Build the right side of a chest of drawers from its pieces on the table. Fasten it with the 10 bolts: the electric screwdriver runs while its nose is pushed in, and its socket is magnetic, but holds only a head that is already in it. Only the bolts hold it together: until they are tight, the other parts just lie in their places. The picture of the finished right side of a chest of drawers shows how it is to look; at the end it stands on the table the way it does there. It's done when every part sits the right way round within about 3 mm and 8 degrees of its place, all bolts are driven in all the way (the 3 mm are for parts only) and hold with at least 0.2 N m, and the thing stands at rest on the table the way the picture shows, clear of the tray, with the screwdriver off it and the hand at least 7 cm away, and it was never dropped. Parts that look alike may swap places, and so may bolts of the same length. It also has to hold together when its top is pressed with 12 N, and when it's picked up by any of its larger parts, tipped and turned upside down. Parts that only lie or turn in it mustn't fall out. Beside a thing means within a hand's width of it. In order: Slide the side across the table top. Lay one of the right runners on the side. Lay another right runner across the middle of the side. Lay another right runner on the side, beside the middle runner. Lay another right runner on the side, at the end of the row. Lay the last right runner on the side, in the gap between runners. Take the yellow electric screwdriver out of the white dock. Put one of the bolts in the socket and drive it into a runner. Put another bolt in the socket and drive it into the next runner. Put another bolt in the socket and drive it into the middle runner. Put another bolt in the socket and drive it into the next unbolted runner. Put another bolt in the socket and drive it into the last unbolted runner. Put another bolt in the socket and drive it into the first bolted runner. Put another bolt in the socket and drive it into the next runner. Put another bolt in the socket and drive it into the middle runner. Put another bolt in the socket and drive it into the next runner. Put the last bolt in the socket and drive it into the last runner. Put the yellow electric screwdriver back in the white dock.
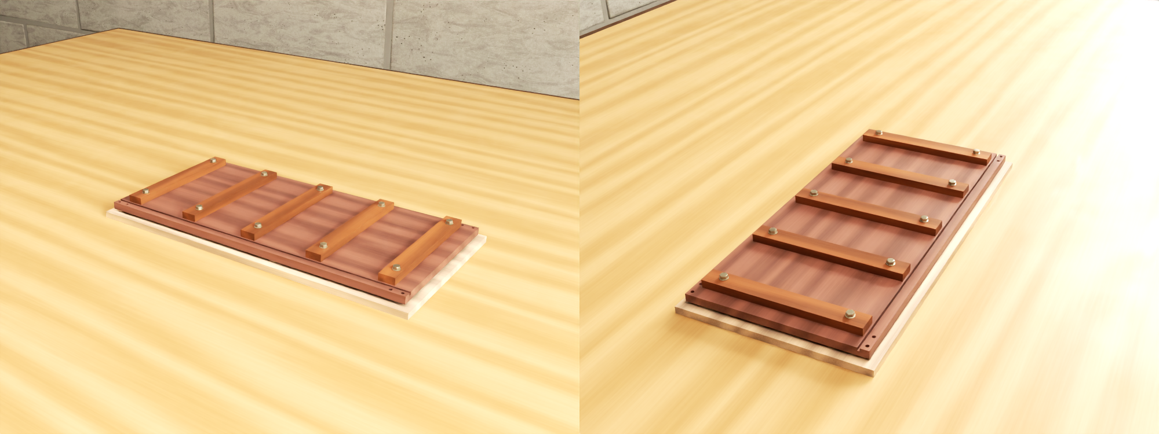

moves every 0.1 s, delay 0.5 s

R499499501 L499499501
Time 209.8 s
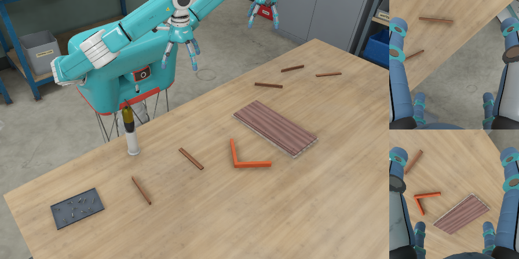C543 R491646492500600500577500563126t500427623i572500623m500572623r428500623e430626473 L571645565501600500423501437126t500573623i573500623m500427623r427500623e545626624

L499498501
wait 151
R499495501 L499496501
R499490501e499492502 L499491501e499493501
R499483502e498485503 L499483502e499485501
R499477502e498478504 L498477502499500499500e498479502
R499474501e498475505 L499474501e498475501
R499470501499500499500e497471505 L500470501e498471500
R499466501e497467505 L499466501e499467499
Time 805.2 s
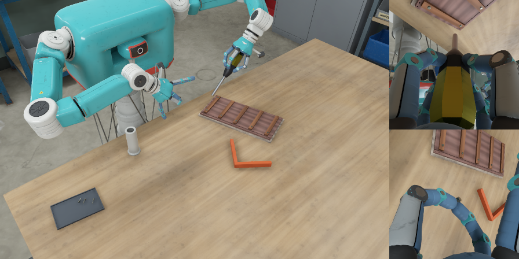C543 R489685483562569537551500414000t500495611i591500614m500505610r414500616e393657428 L537680531446578468575527440027t500521620i521500621m500481620r481500620e557634621

L485496477502494510500i462505471r536505471
L484495482501496506500i462505471r536505471
L482495486500498503500i462505471r536505471
L482495489i462505471r536505471
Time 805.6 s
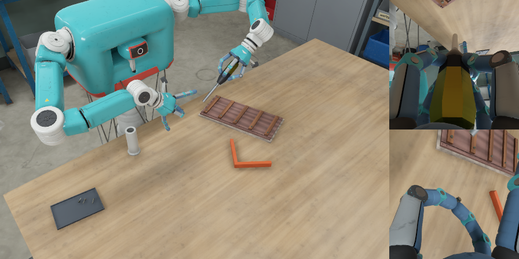C543 R490699485563568537552500414000t500495611i590500614m500505610r414500616e393667430 L531680517436566461575546453027t500521620i521500621m500481620r481500620e561641611

R499498501 L483495490i462505471r536505471
L487495492500500500500i462505471r536505471
L490497495i462505471r536505471
L493498498i462505471r536505471
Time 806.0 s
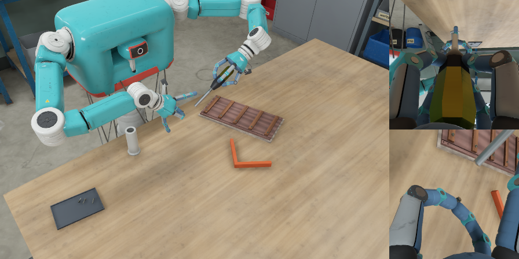C543 R490701484563568537551500414000t500495611i591500614m500505610r414500616e393668431 L525679507430558458572557460027t500521620i521500621m500481620r481500620e562646602

L495497499i462505471r536505471
Li462505471r536505471
Li462505471r536505471
Li462505471r536505471
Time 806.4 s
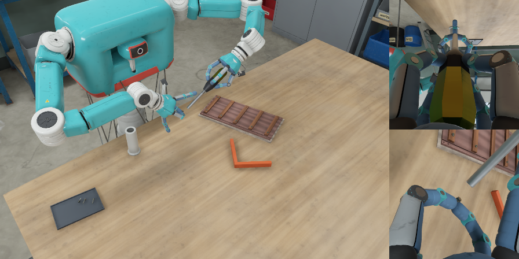C543 R490701485563568537551500414000t500495611i591500614m500505610r414500616e393668431 L518678503430558458572557460027t500521620i521500621m500481620r481500620e562646598

Li462505471r536505471
Li462505471r536505471
Li462505471r536505471
Li462505471r536505471
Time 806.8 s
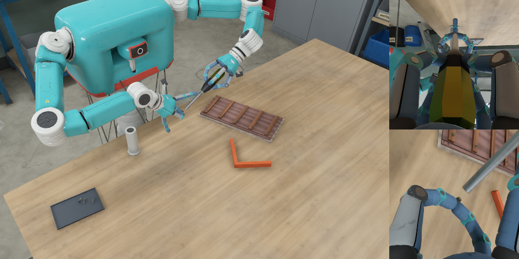C543 R490701485563568537551500414000t500495611i591500614m500505610r414500616e393668431 L517678502430558458572557460027t500521620i521500621m500481620r481500620e562646596

Li462505471r536505471
Li462505471r536505471
Li462505471r536505471
Li462505471r536505471
Li462505471r536505471
Li462505471r536505471
Li462505471r536505471
Li462505471r536505471
Li462505471r536505471
Li462505471r536505471
Li462505471r536505471
Li462505471r536505471
Li462505471r536505471
Li462505471r536505471
Li462505471r536505471
Li462505471r536505471
Li462505471r536505471
Li462505471r536505471
Li462505471r536505471
Li462505471r536505471
Li462505471r536505471
Li462505471r536505471
Li462505471r536505471
Li462505471r536505471
Li462505471r536505471
Li462505471r536505471
L499497500494505496500i462505470r536505471
L499497500486511492500i462505470r536505471e500502499
L498498499478519487500i462505471r536505471
L497499499472523483500i462505471r536505471
R499497500 L497499498476520486500i462505470r536505471
R499497501 L496499499484514490500i462505470r536505471
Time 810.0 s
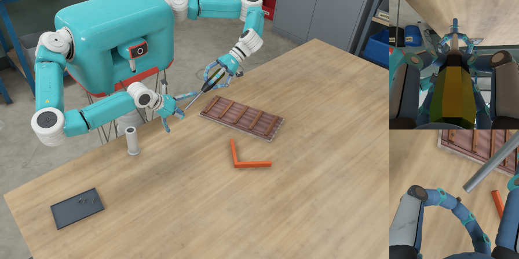C543 R490701485563568537551500414000t500495611i591500614m500505610r414500616e393668431 L517678502430558458572557460027t500521620i521500621m500481620r481500620e562646596

L496500499492507495500i462505471m500533476r536505471
L496500499497502498500i462505471r536505471
L497499499499500500500i462505471r536505471
L497499499499500500500i462505471r536505471
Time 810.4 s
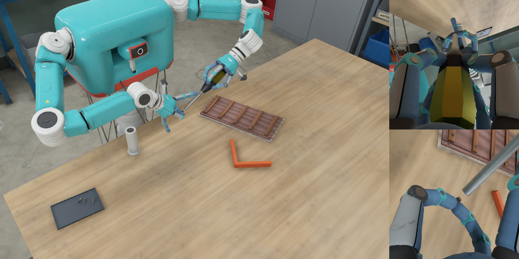C543 R490701485563568537551500414000t500495611i591500614m500505610r414500616e393668430 L516678501430558458565528430027t500521620i521500621m500481620r481500620e562649596

L497499500496503498500i462505471r536505471
L498499500493506496500i462505471r536505471
L499498500492507495500i462505471r536505471
L499497500492506495500i462505471r536505471
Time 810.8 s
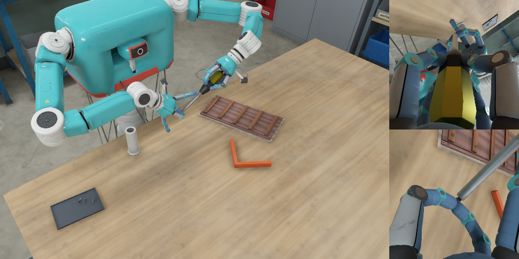C543 R490701485563568537551500414000t500495611i591500614m500505610r414500616e393668430 L515679500430558458557511419027t500521620i521500621m500481620r481500620e562652594

L499497501498501499500i462505471r536505471
L499497501506495504500i462505471r536505471
L499497501512490507500i462505471r536505471
L499497501514488509500i462505471r536505471
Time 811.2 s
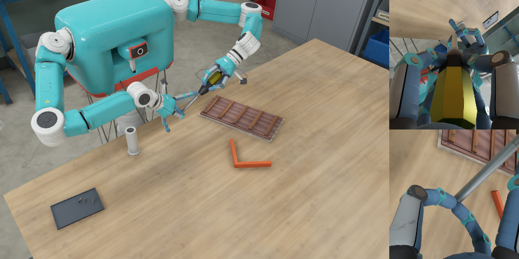C543 R490701485563568537551500414000t500494611i591500614m500505610r414500616e393668430 L514679500430558458554505416027t500521620i521500621m500481620r481500620e562653594

L499497501514488509500i462505471r536505471
L499498501512490507500i462505471r536505471
L499498501504497502500i462505471r536505471
L500498501494504497500t500476485i462505471r536505471
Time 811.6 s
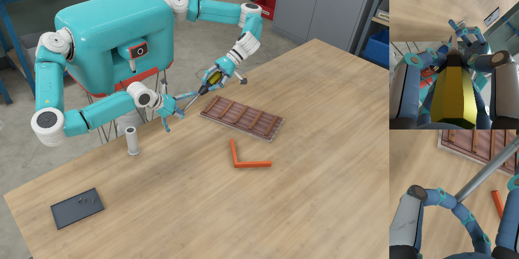C543 R490701485563568537551500414000t500494611i591500614m500505610r414500616e393668430 L514679500430558458552502415027t500521620i521500621m500481620r481500620e562653594

L500498501488509493500i462505471r536505471
Rt500502499 L500498501486512492500i462505471r536505471
L499498501487511493500i462505471r536505471
Rm500498499 L500498501490508494500i462505471r536505471
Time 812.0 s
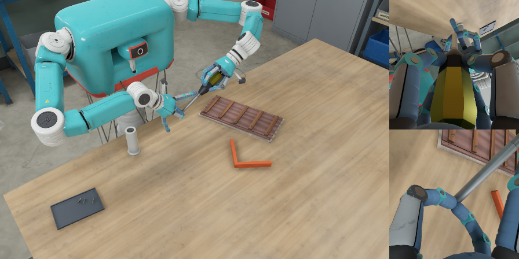C543 R490701485563568537551500414000t500494611i591500614m500505610r414500616e393668430 L514679500430558458564525427027t500521620i521500621m500481620r481500620e562651594

Li462505471r536505471
Rt500502499 Li462505471r536505471
L499497500i462505471r536505471
Li462505471r536505471
